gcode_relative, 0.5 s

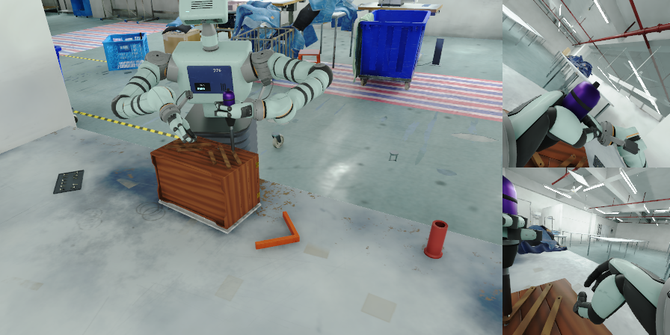R 671 72 257, 17 67 -72, 97 3 26, 4, tips 15 27 91, 15 51 91, 5 37 62. L 606 128 351, -33 -94 4, -94 33 0, 0, tips 14 -26 103, 16 -32 99, 5 -37 70. Base. Camera 1683 390 750, -86 -13 -49, -13 99 -4

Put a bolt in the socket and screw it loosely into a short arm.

T1 G91 G1 X0.0 Y0.0 Z0.0 A0.0 B0.0 C0.0 S4.2
T2 G91 G1 X-3.8 Y-6.1 Z-0.8
